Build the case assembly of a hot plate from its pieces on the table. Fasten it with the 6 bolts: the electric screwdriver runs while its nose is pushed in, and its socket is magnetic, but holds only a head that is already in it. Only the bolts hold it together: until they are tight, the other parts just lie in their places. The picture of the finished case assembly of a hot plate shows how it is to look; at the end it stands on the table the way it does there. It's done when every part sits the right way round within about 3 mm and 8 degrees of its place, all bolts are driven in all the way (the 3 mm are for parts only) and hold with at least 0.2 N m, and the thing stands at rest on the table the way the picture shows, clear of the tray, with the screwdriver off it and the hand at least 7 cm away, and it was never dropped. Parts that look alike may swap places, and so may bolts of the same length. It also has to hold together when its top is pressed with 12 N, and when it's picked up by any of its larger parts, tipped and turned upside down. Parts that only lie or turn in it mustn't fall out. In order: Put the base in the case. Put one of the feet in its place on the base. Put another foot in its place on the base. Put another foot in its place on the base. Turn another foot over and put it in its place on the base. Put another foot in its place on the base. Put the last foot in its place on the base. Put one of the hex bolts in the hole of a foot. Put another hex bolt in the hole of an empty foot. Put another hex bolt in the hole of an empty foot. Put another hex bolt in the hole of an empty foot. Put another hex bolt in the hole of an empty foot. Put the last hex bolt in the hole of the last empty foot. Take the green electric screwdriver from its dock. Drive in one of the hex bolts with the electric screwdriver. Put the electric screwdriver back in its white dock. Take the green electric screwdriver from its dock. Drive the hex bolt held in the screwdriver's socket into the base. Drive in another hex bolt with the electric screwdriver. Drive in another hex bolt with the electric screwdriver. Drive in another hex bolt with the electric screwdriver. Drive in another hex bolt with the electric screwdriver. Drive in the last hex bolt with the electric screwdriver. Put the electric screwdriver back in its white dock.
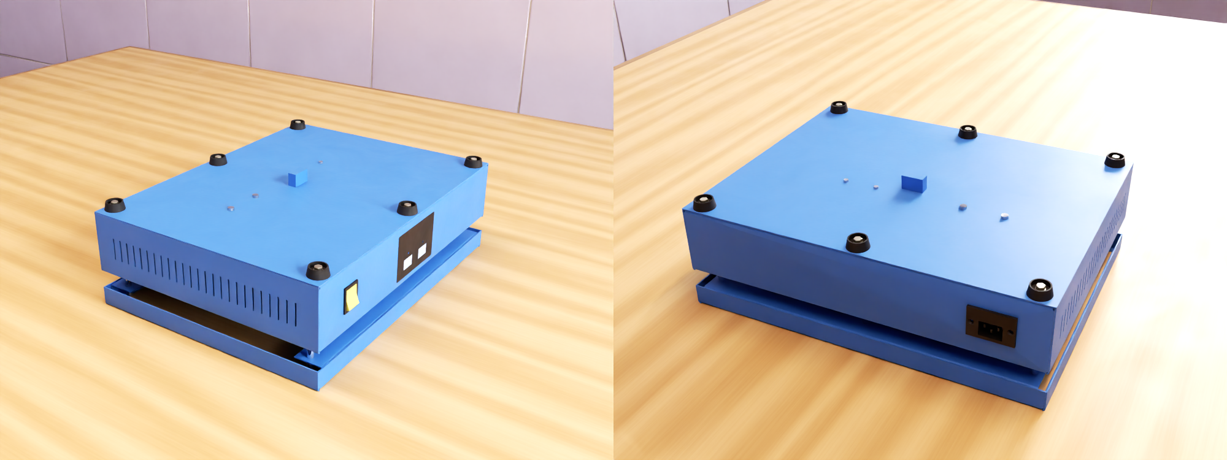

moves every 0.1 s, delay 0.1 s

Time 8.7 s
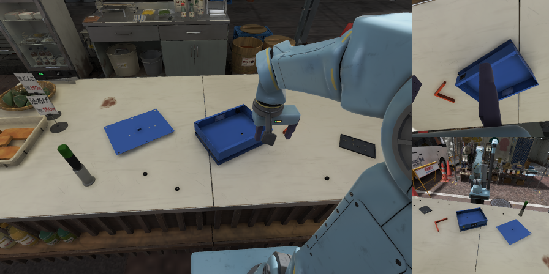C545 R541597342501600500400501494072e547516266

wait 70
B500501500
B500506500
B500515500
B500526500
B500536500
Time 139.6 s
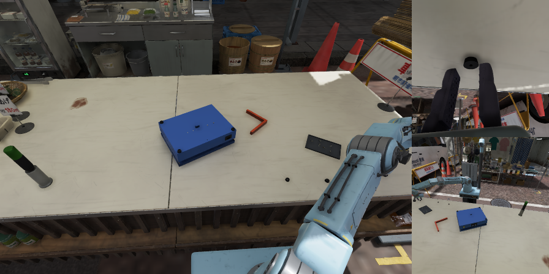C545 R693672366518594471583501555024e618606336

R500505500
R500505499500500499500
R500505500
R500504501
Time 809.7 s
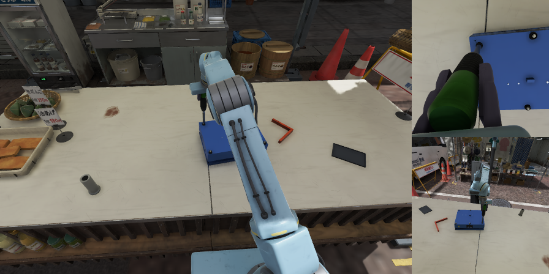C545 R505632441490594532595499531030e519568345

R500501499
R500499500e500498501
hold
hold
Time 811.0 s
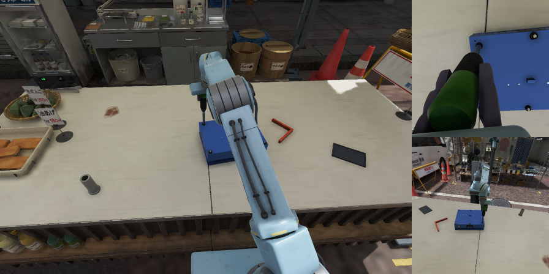C545 R505632441490594531595499531030e519568345

hold
hold
hold
hold
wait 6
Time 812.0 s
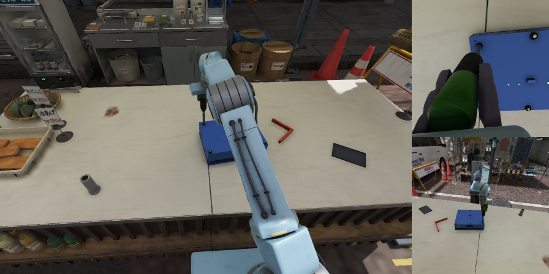C545 R505632441490594532595499531030e519568345

hold
hold
hold
hold
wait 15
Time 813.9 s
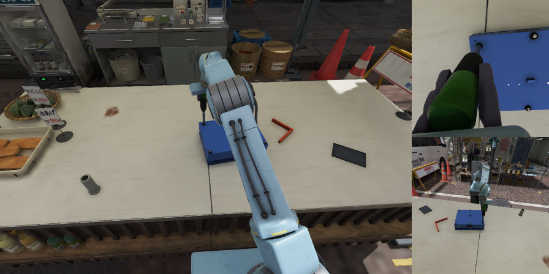C545 R505632441490594532595499531030e519568345

hold
hold
hold
hold
hold
hold
R500498500
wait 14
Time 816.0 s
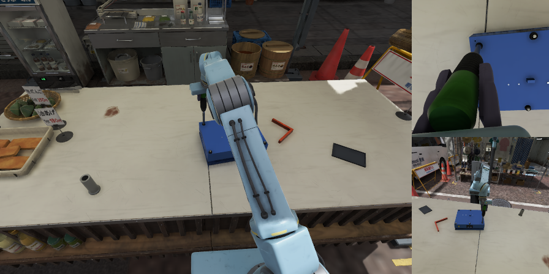C545 R505632441490594532595499531030e519568345

hold
R499499501
R498499501
R498499501
R499499501
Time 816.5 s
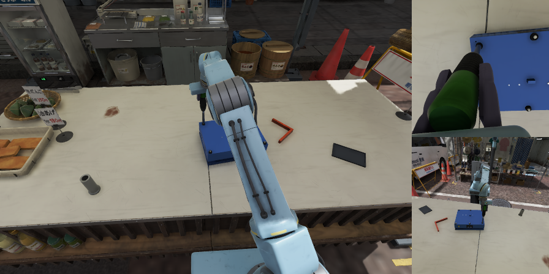C545 R505632441490594531595499531030e519568346

R499499502
R498499502
R498499502
hold
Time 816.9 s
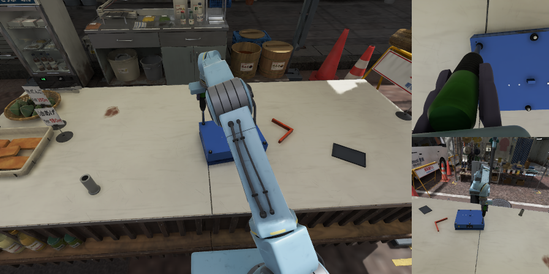C545 R504632442491595531595499531030e519570346

hold
hold
hold
hold
